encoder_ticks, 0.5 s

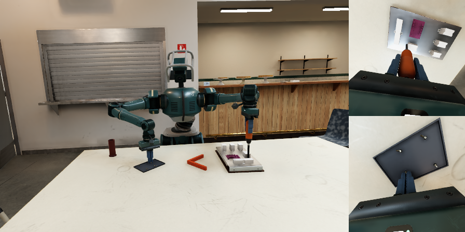R joints 87 49 -101 100 -95 77 26, 464 -232 15, 1 1 -100, 44 -90 0, 2. L joints 97 43 -84 71 -88 101 -64, 555 299 191, 0 0 -100, -100 5 0, 34. Torso joints 292. Base. Camera 1565 -147 467, -98 6 -18, 6 100 -4
3038,2607,896,3190,971,2921,2346,2,3151,2535,1087,2859,1043,3200,1321,34,292,0,0,2048

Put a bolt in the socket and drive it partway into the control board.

3036,2605,895,3187,973,2921,2345,0,3155,2533,1088,2856,1044,3206,1320,0,291,0,0,2048
